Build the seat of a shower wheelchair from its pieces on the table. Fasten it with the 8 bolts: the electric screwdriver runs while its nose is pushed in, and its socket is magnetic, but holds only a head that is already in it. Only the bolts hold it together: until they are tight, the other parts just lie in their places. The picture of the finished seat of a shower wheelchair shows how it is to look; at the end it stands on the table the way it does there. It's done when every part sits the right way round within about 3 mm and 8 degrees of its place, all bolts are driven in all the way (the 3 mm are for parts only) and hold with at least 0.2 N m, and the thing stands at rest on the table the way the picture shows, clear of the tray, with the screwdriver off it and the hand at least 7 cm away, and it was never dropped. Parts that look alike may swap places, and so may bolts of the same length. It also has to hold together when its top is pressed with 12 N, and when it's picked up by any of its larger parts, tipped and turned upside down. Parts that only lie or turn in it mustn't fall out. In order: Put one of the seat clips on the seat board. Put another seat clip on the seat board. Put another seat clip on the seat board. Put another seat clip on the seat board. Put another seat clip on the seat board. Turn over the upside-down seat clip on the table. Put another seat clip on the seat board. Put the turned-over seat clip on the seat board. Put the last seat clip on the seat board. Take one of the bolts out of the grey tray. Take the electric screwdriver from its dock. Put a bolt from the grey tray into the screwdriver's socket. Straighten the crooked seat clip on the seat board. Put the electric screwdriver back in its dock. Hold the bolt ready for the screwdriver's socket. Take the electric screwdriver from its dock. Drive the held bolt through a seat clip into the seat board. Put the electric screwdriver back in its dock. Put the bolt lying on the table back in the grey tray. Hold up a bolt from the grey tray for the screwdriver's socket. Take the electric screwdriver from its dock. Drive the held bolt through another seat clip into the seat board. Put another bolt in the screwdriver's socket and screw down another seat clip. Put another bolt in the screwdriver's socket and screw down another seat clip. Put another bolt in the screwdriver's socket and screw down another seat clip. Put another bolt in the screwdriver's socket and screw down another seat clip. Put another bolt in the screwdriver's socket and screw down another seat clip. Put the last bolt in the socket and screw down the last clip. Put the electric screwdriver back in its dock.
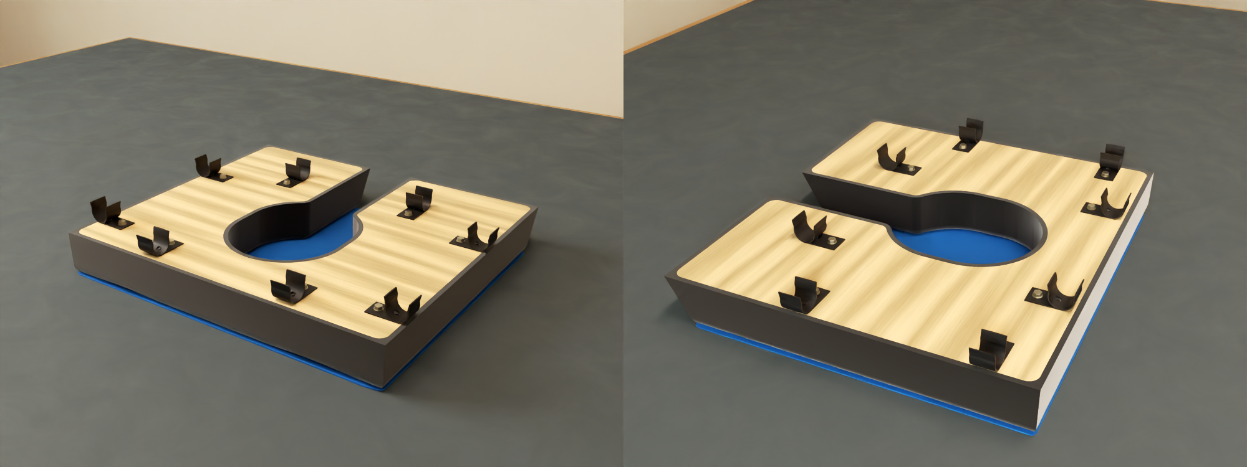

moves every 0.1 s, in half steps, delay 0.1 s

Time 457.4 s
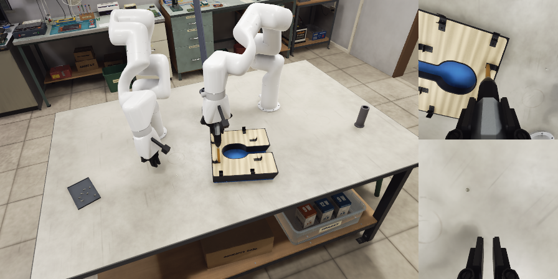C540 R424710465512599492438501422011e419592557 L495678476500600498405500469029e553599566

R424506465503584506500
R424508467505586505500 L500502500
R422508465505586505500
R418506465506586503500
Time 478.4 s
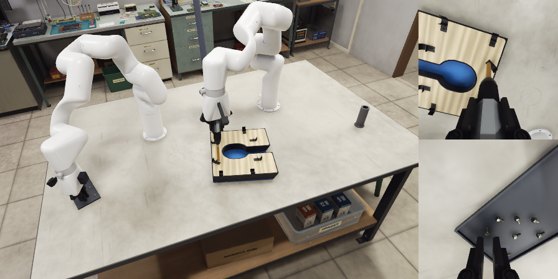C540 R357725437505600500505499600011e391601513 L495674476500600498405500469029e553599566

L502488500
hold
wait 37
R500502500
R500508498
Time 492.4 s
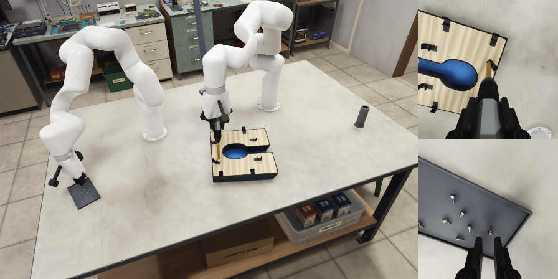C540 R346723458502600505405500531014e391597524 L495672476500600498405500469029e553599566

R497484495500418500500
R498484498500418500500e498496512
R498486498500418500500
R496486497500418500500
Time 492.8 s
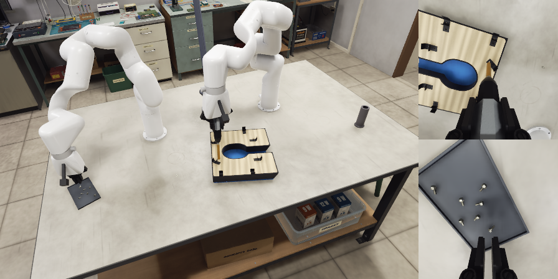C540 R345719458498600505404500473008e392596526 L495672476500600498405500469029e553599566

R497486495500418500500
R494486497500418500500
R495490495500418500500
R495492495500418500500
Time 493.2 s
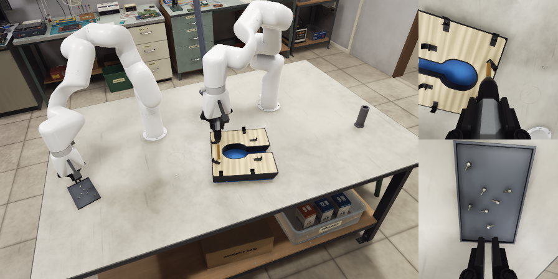C540 R344717457496600503435500424008e393595527 L495672476500600498405500469029e553599566

R495494495502418500500
R499494494500416500500
R497498495500418500500
R497502495500418500500
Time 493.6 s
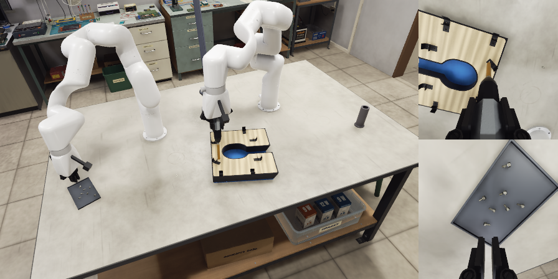C540 R343716456495600501488500401008e393595528 L495672476500600498405500469029e553599566

R497508494500418500500
R495512493500418500500e477506505
R495512495500418500500
R495514495500422500500
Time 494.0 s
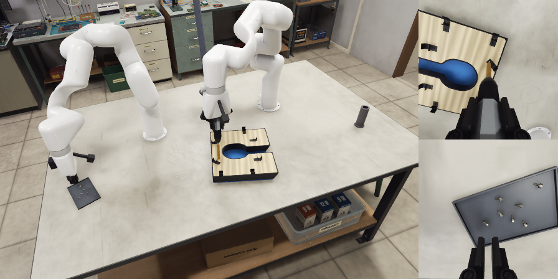C540 R342718454496600498545500411008e389596529 L495672476500600498405500469029e553599566

R497520494500430500500
R496530497500448500500
R497530495500472500500
R498526500
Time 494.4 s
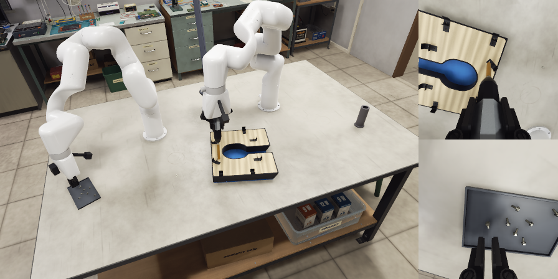C540 R342723453497600496575500434008e384599528 L495672476500600498405500469029e553599566

R500516502
hold
hold
hold
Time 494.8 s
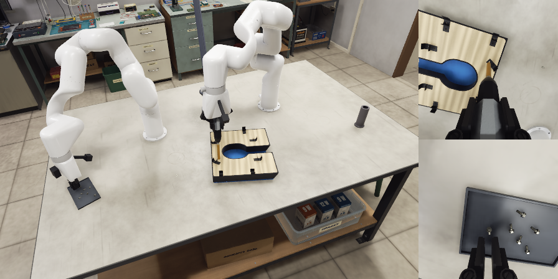C540 R342725454497600496575500434008e382599528 L495672476500600498405500469029e553599566

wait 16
R500500498
R500504498500496500500
R500506498500492500500
R500508498500490500500
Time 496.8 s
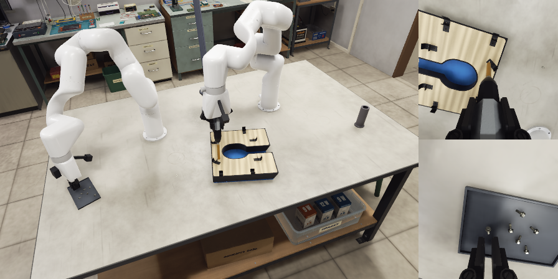C540 R342725453497600496577500436008e382600527 L495672476500600498405500469029e553599566

R500506498500492500500
R502508498
R500508500
R500508500
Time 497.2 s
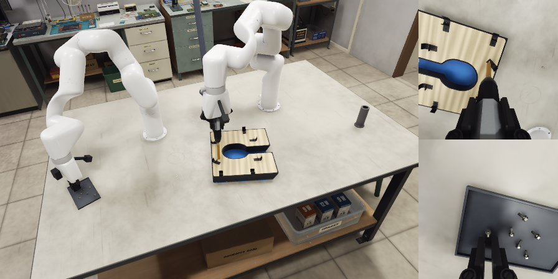C540 R342727453497600496579500439008e381600527 L495672476500600498405500469029e553599566

R500508500
R502506500
R500506502
hold
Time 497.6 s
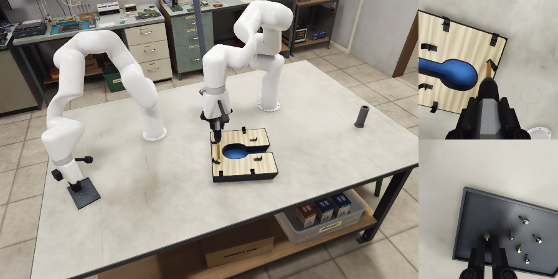C540 R342728453497600496579500439008e380601527 L495672476500600498405500469029e553599566

hold
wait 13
R500502502500500500492
hold
hold
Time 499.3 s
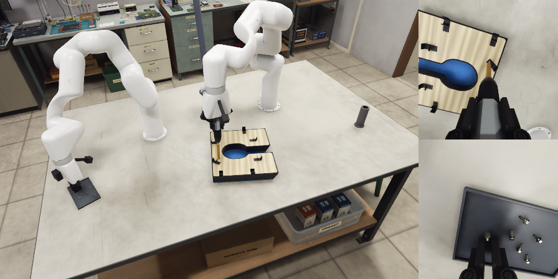C540 R342728453497600496579500439007e380601527 L495672476500600498405500469029e553599566

R500502500
hold
hold
hold
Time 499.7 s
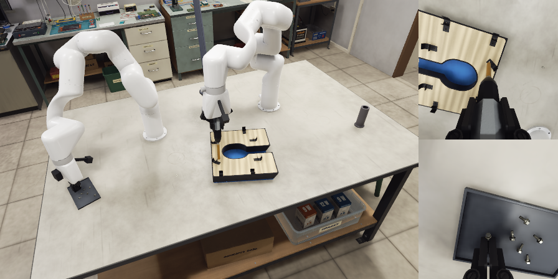C540 R342728453497600496579500439002e380601527 L495672476500600498405500469029e553599566

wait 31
R502490500 L498498502501498504500
R504476501 L496500501503496508500
R526458503502506498500 L494500503504492517500
R557450512507514495500 L491500505507490523500
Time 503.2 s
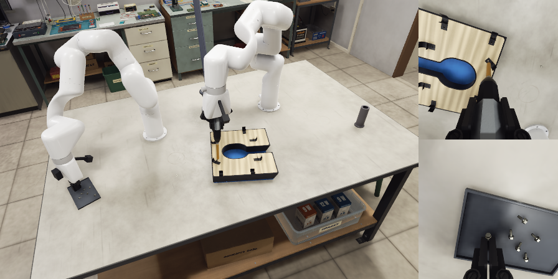C540 R342725453497600496579500439002e384599528 L495673476496600500406497467029e554598567

R585450516509518493500 L489498505508488529500
R594456521512522489500 L489498505508486531500
R602468520512522487500 L489500507508484531500
R604472518510522487500 L489496505508482531500
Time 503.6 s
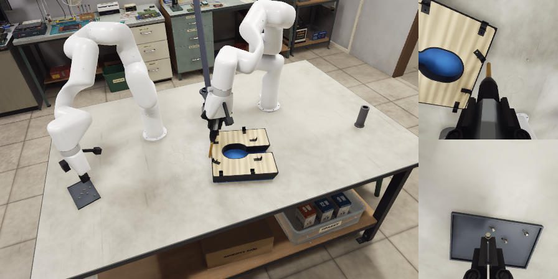C540 R362715457503600503569500427002e400593531 L492673478474596504413478457029e558597569

R606482522510524487500 L487498504508482533500
R606484524510524487500 L487498506506480533500
R604492524510522487500 L487498504504480531500
R604494520510522485500e560500516 L489498505504480531500
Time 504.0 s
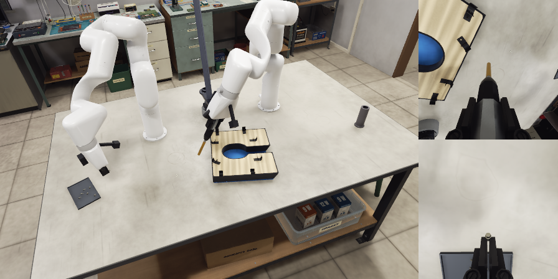C540 R380712461511599508557500418002e416591535 L490673479455589504424464446029e561595572

R604498520508522485500 L490498503504480531500
R608498521506522485500 L489498505504478531500
R608502523506522485500 L490496503502480527500
R608500521506522485500e549508529 L494498503503482523500
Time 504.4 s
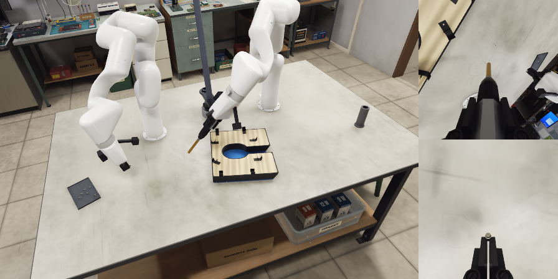C540 R402711466522597511544500410002e427592539 L488673480437578498442452434029e563594575

R606498520506522485500 L494498501502486518500
R606496518504522484500 L498500502500490512500
R606496520504522484500e538512544
R604496522504522484500 L500496498500498502500
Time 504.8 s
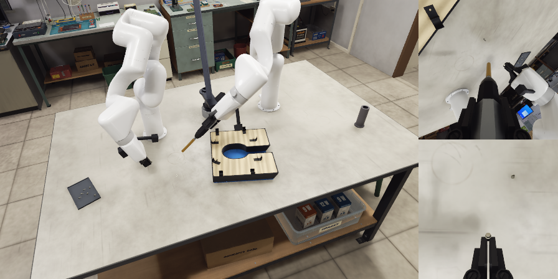C540 R424711470533594510529500404002e436594547 L487673480429570493454446429029e563593577

R598496521504520486500
R581492515502518486500e520514543 L500500500
R561492508499512490500
R540494505501508492500
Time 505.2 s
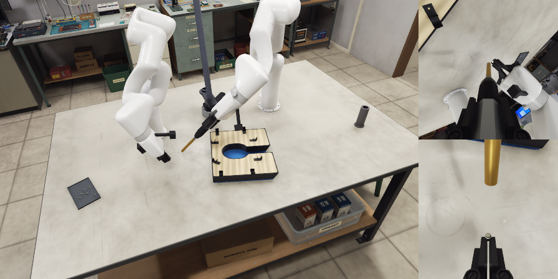C540 R442710473542591507516500401002e442597556 L487673480429570493454446429029e563593577

R522496503
R508498501500502498500
hold
hold
